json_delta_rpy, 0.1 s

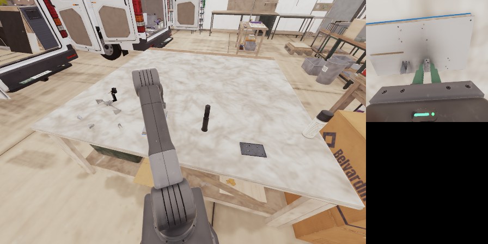R 742 49 45, 0 0 -100, 99 -17 0, 16. Base. Camera -85 -11 736, 72 -10 -68, -13 -99 0

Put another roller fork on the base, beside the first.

{"arm": {"position": {"x": 0.0, "y": 0.1, "z": 1.1}, "grip": 0.00}}
